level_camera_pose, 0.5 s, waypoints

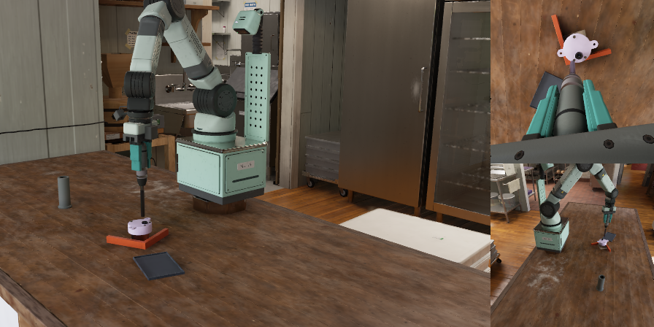R -286 357 1498, -2 100 0, 44 0 90, 30. Camera 597, 0 23 97, 100 -1 0
R429589625498600500544500590030

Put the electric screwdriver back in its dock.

R398582658499600501574500567000
